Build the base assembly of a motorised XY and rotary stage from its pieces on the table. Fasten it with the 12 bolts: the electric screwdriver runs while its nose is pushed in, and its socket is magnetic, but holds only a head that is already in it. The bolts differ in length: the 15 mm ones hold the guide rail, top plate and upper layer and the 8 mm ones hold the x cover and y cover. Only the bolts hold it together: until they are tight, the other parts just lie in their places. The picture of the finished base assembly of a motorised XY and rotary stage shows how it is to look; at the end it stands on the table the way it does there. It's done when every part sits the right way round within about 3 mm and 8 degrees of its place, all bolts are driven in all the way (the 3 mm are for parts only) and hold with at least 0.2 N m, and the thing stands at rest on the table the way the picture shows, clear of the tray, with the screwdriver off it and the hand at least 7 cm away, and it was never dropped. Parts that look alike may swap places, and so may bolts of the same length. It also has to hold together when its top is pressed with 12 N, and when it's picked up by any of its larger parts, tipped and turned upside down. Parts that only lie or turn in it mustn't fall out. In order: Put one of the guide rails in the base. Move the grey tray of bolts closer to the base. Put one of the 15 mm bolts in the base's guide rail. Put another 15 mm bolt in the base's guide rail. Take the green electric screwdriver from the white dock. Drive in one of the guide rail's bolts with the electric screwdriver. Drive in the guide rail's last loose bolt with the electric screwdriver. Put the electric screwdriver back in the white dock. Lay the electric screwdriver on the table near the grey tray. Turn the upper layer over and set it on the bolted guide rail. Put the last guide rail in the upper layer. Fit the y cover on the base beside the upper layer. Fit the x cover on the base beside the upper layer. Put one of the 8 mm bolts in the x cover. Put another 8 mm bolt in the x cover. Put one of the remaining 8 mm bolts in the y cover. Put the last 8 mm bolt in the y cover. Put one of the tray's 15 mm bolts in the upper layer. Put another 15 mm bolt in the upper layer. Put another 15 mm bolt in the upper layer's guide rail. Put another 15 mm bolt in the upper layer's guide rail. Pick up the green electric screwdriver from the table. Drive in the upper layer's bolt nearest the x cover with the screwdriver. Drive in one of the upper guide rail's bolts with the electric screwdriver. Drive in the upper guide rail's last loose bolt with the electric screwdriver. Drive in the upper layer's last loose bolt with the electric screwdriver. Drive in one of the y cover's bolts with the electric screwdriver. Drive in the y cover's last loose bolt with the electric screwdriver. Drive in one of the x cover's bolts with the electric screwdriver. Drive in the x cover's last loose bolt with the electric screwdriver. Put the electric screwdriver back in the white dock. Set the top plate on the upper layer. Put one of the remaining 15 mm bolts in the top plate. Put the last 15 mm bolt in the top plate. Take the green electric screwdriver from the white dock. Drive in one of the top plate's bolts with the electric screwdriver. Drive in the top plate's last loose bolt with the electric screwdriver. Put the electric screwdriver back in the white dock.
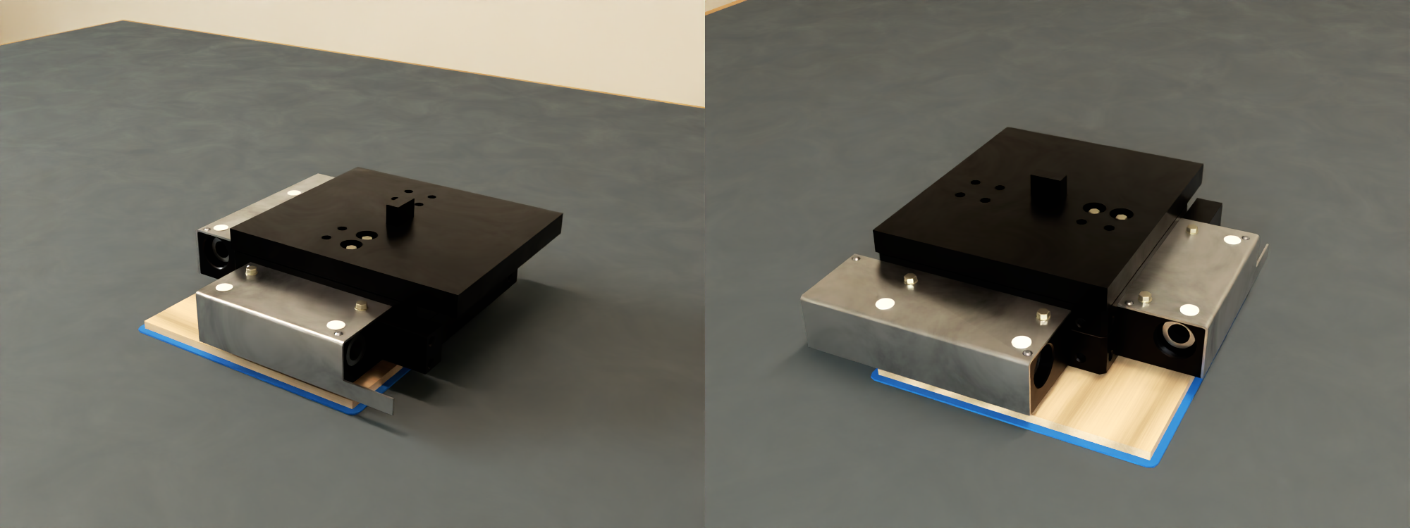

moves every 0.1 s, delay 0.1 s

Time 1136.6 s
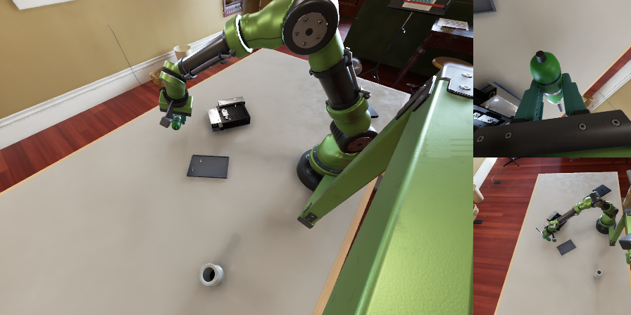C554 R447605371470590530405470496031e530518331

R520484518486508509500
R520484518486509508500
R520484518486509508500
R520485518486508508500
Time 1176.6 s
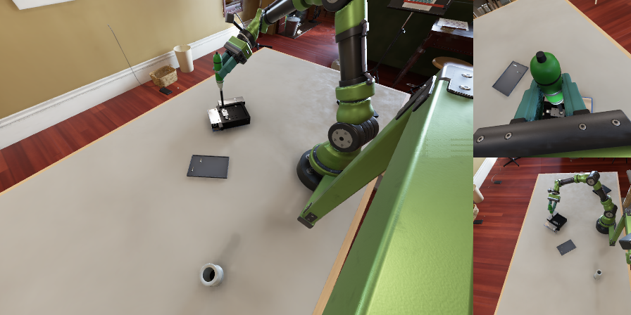C554 R483579403431556454447504585031e555516367

R499505502
R500503501
R500502500
hold
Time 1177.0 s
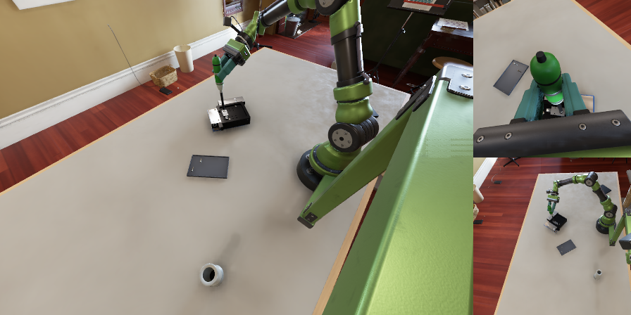C554 R483582404433557453447508584031e554517368

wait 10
R501500500
hold
R501499500
R501499500
hold
hold
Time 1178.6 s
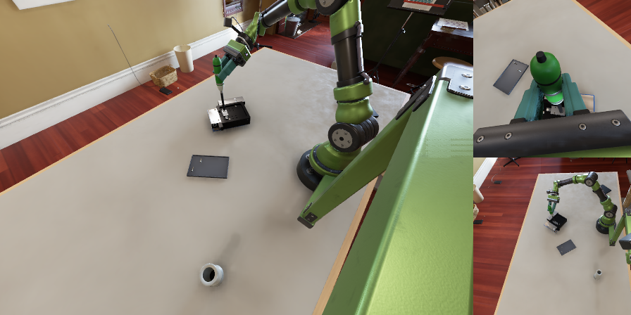C554 R483582404433557453447508584031e554517368

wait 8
R500500500
R500501500
R500502500
hold
R501501500
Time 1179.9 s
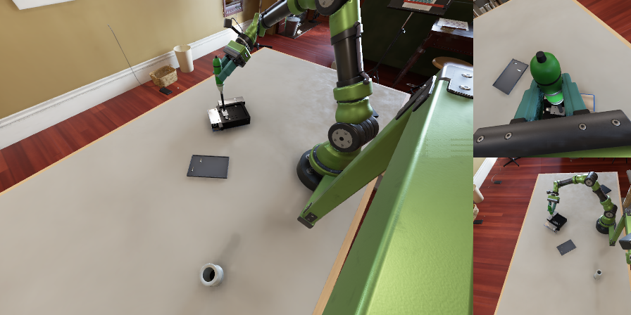C554 R483583404433557453447508584031e554517369

hold
R501500500
R502500498501500501500
R503500497502500502500
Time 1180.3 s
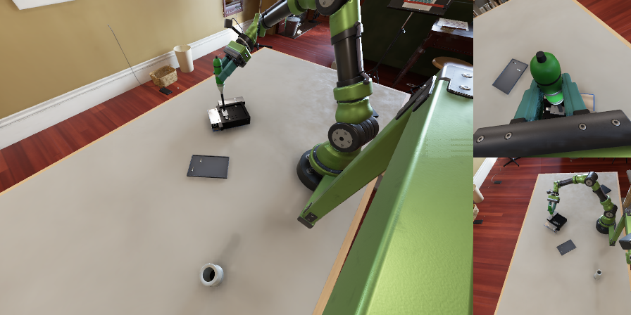C554 R483583404433557453447507584031e554517369

R504500497502500502500
R504500497501500502500
R504500497501500503500
R503500497501500502500
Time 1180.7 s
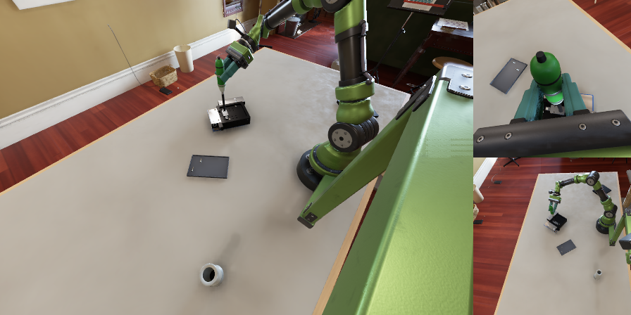C554 R485583403430556455447502585031e556516367

R502500498501500501500
hold
R501500500
hold
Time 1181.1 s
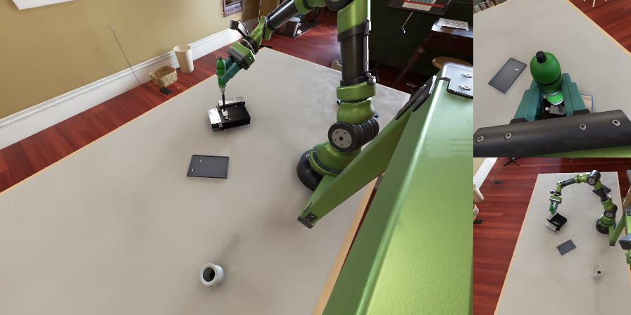C554 R486583402429555456447500585031e557515366

hold
hold
R500501500
R500502500
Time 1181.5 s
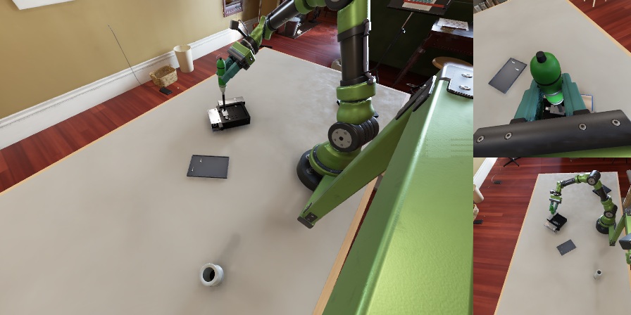C554 R486583402429555456447500585031e557515366

R500503499
R500502500
hold
R501503500
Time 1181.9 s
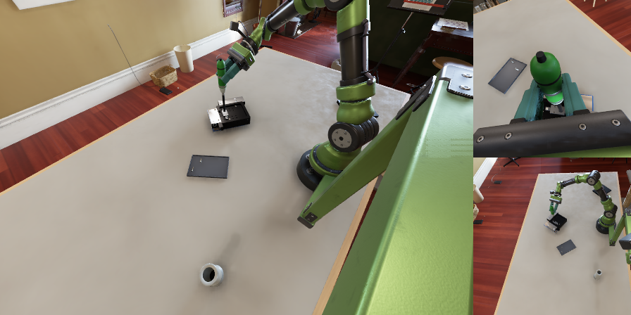C554 R486583402429555456447500585031e557515366

hold
R500503500
R500503500
hold
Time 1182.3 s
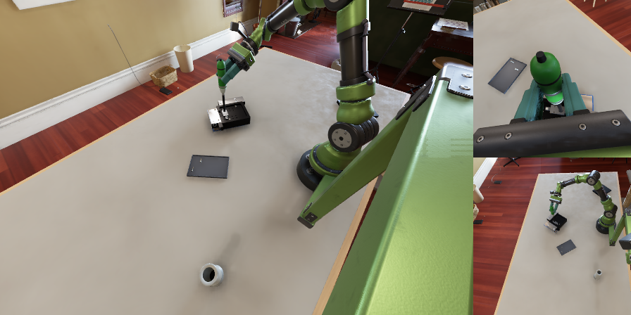C554 R486584402429555456447500585031e557515366

hold
R500504500
hold
hold
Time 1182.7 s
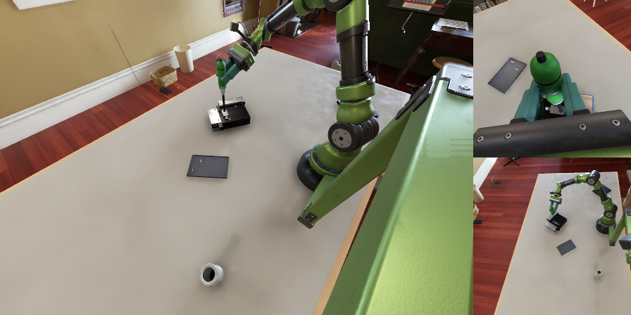C554 R486584402429555456447500585031e556515366

hold
hold
hold
hold
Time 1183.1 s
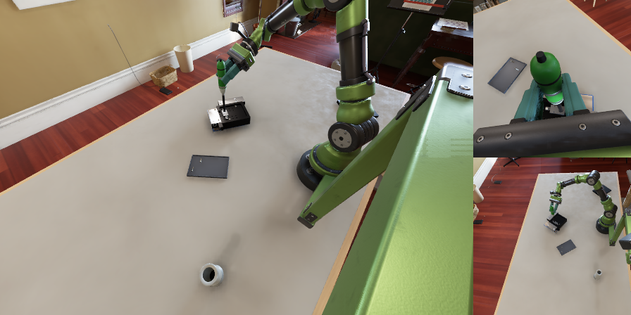C554 R486584402429555456447500585031e556515367

hold
R501504500
hold
hold
